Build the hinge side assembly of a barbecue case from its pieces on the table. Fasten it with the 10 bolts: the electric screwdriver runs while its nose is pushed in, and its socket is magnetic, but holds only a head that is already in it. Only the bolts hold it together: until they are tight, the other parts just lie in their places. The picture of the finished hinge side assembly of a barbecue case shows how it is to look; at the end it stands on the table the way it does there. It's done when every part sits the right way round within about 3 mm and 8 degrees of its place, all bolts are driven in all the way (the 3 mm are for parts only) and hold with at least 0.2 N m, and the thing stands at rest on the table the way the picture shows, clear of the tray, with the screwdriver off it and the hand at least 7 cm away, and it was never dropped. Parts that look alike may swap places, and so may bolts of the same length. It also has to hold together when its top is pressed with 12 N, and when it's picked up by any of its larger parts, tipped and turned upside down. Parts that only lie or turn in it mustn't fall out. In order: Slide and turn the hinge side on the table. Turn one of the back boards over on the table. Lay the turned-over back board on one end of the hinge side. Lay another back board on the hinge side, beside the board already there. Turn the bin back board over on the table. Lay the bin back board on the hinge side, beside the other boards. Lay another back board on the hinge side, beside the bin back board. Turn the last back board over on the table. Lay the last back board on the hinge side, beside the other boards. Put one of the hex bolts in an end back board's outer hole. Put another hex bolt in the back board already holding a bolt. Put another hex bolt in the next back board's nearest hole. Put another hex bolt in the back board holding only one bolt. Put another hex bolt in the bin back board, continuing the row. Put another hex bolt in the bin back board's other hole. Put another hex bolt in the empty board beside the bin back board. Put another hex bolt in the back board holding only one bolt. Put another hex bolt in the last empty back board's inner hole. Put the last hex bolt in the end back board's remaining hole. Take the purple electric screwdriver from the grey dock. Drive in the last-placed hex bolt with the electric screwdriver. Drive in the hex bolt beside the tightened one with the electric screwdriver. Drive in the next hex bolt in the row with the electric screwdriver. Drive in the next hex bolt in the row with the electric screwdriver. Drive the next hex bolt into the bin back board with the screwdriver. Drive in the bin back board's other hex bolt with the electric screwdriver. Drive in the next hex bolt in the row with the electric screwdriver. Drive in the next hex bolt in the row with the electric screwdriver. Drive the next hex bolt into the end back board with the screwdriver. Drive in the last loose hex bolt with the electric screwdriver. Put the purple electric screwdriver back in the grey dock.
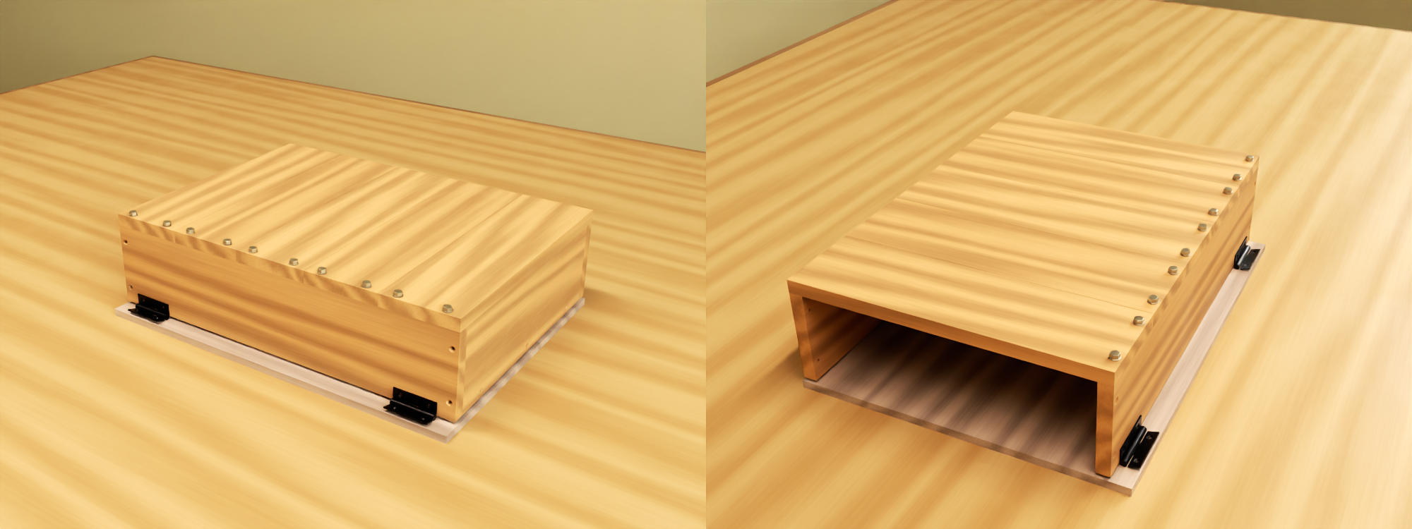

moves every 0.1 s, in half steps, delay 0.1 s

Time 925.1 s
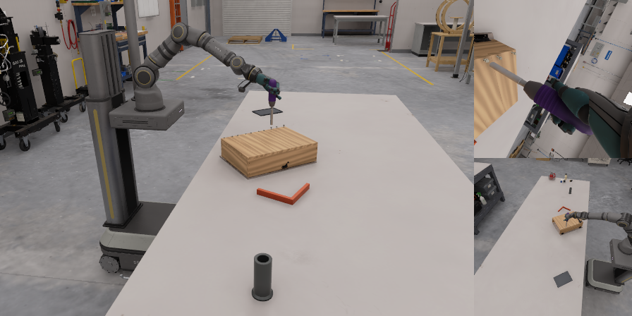C524 R539594616529543415594505534000t555580566i518528571m504522557e440540684

R500526500
R500528500
R500528500
hold
R498516498
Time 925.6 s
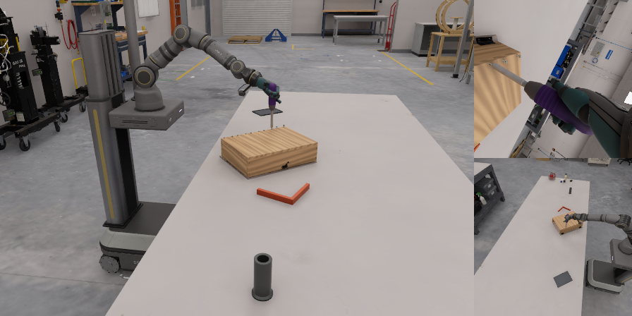C524 R539598616528543414594505534000t555581566i517528571m503522557e442542685

R500510496
R500508498
hold
hold
hold
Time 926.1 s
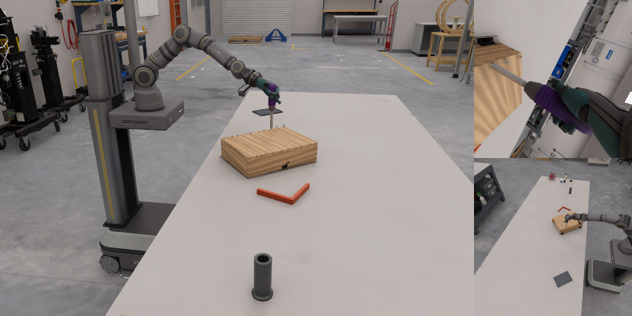C524 R539599616528544415594506534000t555581566i517528571m503522557e442542685

hold
R500510498
hold
hold
hold
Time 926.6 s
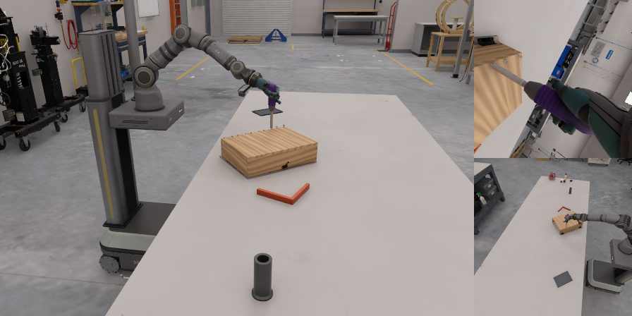C524 R539599616528544414594506534000t555581566i517528571m503522557e442543685

hold
hold
hold
hold
R500510500
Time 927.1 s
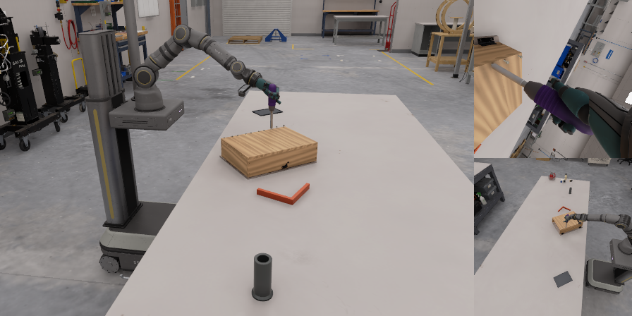C524 R539599616528544414594506534000t555581566i517528571m503522557e442543685

hold
hold
R500508498
hold
R500510498
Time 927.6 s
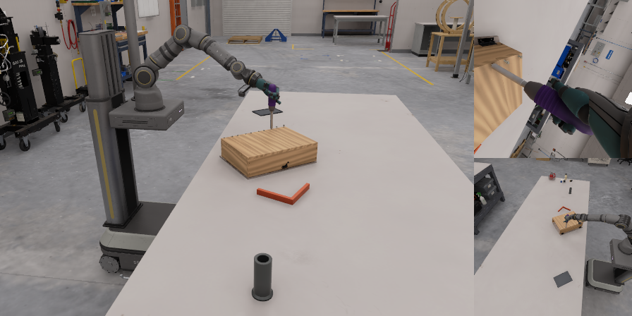C524 R539599616528544414594506534000t555581566i517528571m503522557e442543686

hold
hold
hold
hold
hold
